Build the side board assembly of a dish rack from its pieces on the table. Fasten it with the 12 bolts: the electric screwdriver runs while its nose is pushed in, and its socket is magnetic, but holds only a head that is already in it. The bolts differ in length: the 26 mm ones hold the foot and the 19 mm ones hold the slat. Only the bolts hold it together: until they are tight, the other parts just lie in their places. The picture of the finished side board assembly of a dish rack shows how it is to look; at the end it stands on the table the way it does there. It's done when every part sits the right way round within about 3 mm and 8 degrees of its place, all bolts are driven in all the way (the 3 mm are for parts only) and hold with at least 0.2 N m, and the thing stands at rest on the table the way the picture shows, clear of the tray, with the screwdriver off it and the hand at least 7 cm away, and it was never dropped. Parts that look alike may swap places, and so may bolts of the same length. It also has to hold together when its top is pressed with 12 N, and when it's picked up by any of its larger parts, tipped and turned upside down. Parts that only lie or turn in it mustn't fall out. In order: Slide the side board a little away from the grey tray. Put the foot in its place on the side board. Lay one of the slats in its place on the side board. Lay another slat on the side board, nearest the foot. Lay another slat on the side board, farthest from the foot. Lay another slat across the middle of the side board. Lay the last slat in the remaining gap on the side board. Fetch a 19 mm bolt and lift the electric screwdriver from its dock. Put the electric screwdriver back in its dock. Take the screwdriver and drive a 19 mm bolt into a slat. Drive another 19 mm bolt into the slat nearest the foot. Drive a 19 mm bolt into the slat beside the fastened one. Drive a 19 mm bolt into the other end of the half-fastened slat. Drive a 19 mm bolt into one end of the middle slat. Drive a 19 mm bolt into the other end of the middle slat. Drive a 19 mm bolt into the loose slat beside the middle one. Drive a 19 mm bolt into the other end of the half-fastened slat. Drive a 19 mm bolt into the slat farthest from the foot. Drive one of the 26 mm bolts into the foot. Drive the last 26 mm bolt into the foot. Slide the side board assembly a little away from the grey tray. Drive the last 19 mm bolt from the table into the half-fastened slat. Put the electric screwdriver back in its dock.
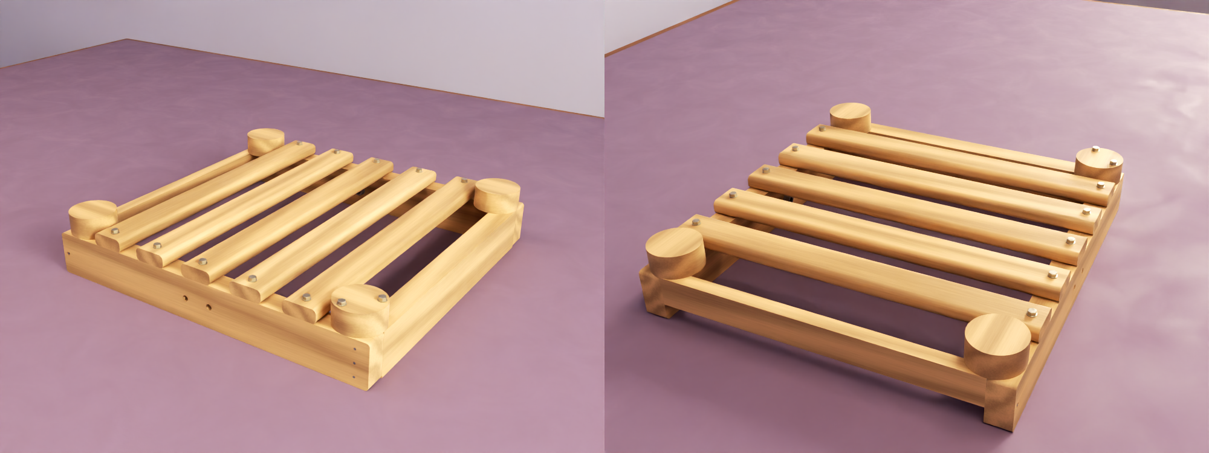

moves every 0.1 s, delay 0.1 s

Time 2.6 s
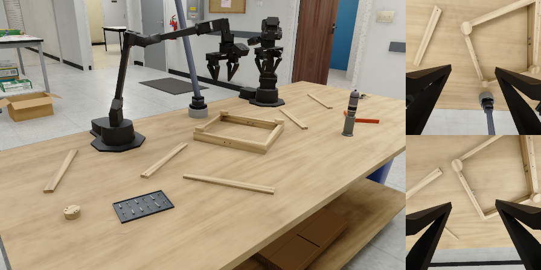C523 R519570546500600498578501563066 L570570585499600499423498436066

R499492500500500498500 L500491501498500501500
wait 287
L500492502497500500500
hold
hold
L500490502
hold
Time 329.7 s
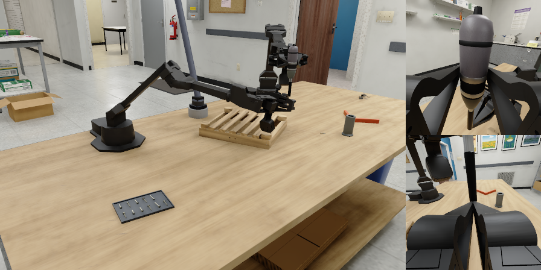C523 R582585540568512572572501431000 L583551537492500400400503508035

hold
hold
hold
hold
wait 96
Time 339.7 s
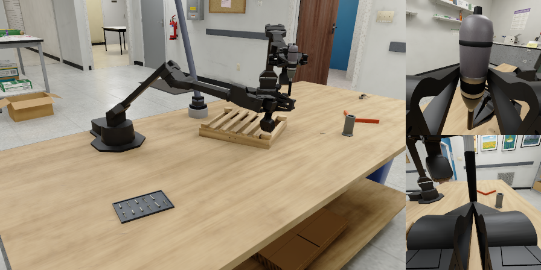C523 R582584540568511572572501431000 L583550536492500400400503508035

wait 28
R497474500499500495514 L500469507494500501500
R493463498499500493507 L500459511493500500500
R487457494498500492511 L504452514492499500500
R479454486497500492500 L511449516492498500500
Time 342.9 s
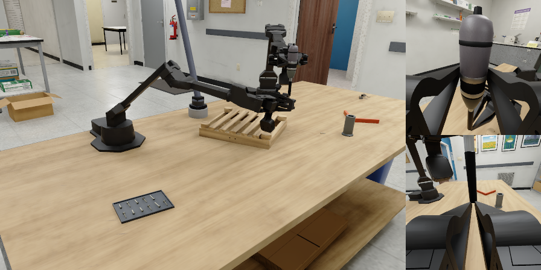C523 R582585540568511572573500431009 L583550537493501400400503507035

R471456476494500492503 L524450519491496501500
R464466466488501493500 L540458521491493501500
R459481459481501494500 L555470523492490501500
R456494455473502495500 L563481524492488501500
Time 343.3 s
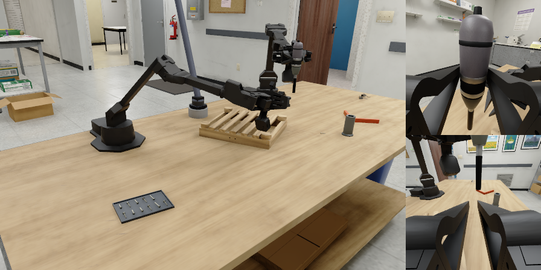C523 R573583531569517571572492431012 L592548539498500400400503502035

R453502452467501495500 L568486526492487501500
R450506451464499495500 L570489528492487501500
R449506448463498496500 L570490530492486500500
R448506446464496496500 L570491530493486500500
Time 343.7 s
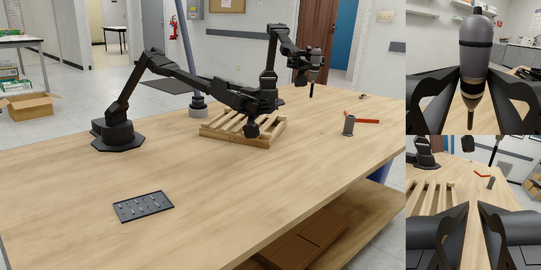C523 R559592516568539562573469440012 L613556545512500401401501488035

R448504445464495497500 L569495528494486499500
R448503445465493498500 L569502526495486500500
R447501446466492499500 L570506525495486500500
R446500447468491500500 L571509526496486500500
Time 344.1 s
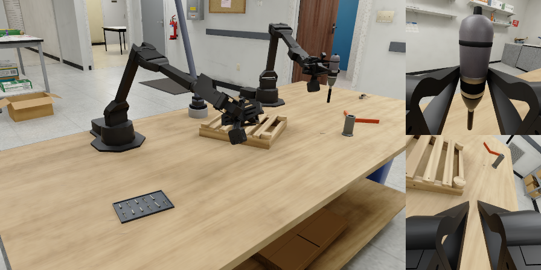C523 R543600499563560549578451460012 L634562552527499404404501473035

R445498447469490501500 L570514526497486499500
R444497447470489502500 L567517525497486499500
R444495447471488503500 L557516522497488499500
R443493448472487504500 L543516518497491499500
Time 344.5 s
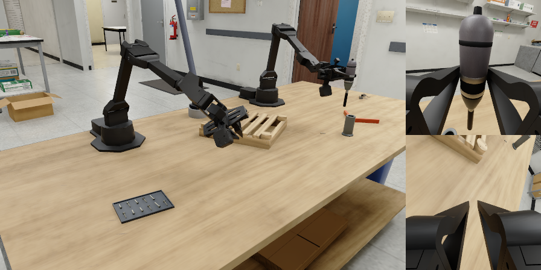C523 R527606483554576536584447486012 L654569559541498409409500459035

R442493449473487505500 L528512513498494499500
R442494448475487506500 L515508507
R442500449478488507500 L506502503
R442511451481488509500
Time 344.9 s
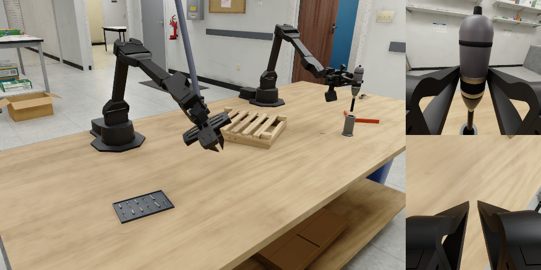C523 R509610468542588522588454512012 L661575562545498411411500455035

R441516453483488510500
R440519455484488512500
R438519456485487513500
R436517456485487514500
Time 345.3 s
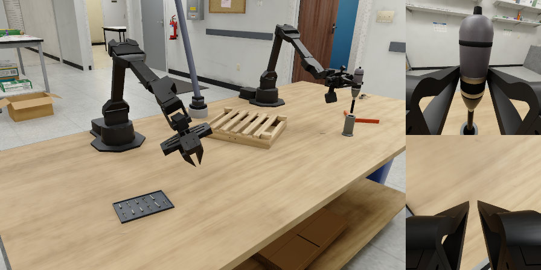C523 R491616454528595511590469531012 L661575562545499411411500455035

R435514456486486514500
R435511457488486515500
R439511460490486515500
R445509464492488513500
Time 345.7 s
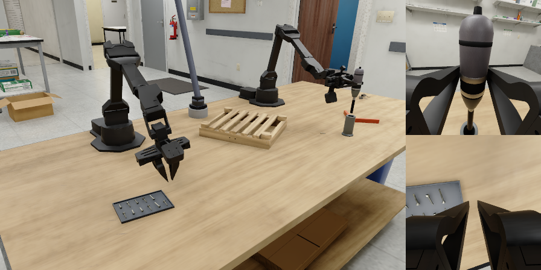C523 R471621442511599502587489549012 L661575562545499411411500455035

R456509471494491510500
R470511480496494507500
R483511487
R493509492
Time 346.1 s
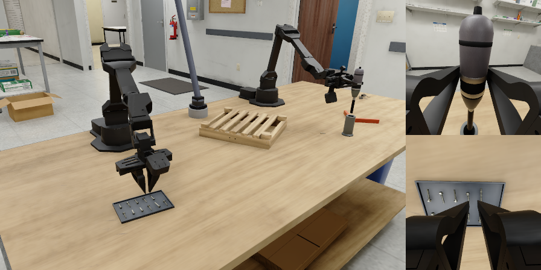C523 R460626436501600499583499556012 L661575562545499411411500455035

R497506496
R499503498
hold
hold
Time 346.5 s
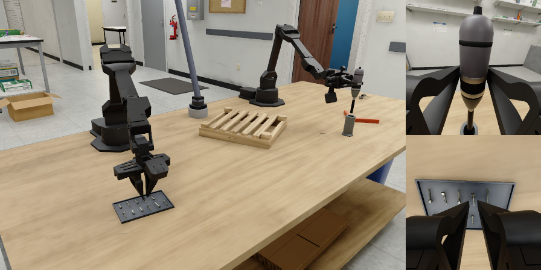C523 R459628435501600499583500556012 L661576562545499411411500455035

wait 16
L501489501
hold
hold
hold
hold
hold
hold
hold
hold
hold
hold
hold
R500499498 L501490501
R501504499500499500500 L501493501
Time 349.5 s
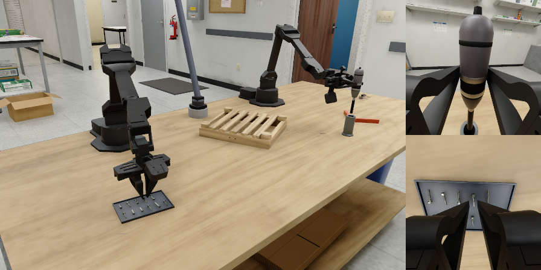C523 R459628435501600499583500556012 L661576562545499411411500455035

R501506500 L501499501
R501506500 L501506501
R501504499500499499500 L501512501
R501503499 L501517501
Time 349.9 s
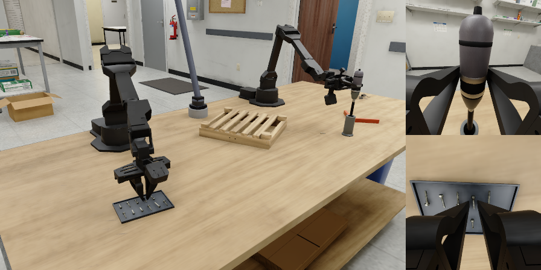C523 R459630435501600500582500557012 L661579562545498411411500455035

R501502500500499499488 L500520501
L500522501497500499500
R501500499 L500521500
L500519499
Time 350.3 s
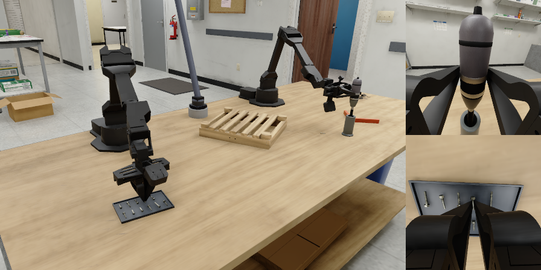C523 R458631435501600500582500557002 L661588562546498411411501454035

L500516499
L499512500
L499509500
L499505501
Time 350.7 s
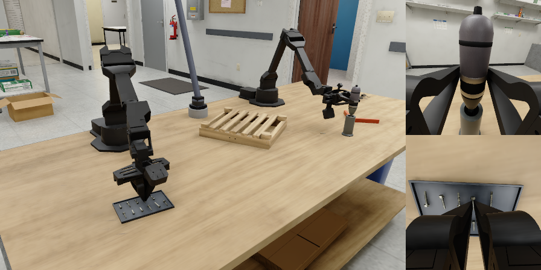C523 R458631435501600500582500557002 L661596562546498411411501454035

L499502500
L499499500
hold
hold
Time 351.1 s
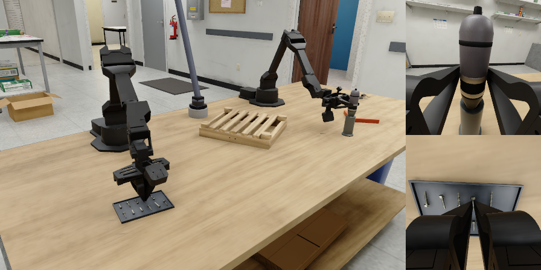C523 R458631435501600500582500557002 L661598563546498411411501454035

hold
L500492500
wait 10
R503500501500500500500
hold
hold
hold
hold
hold
hold
hold
hold
hold
L500491499498500499523
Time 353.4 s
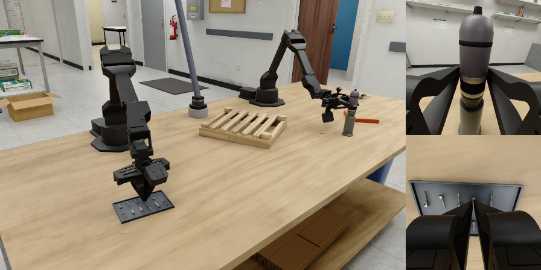C523 R458631435501600500582500557002 L661599563546498411411501454035

L501490499
L501489500
L501488500
hold
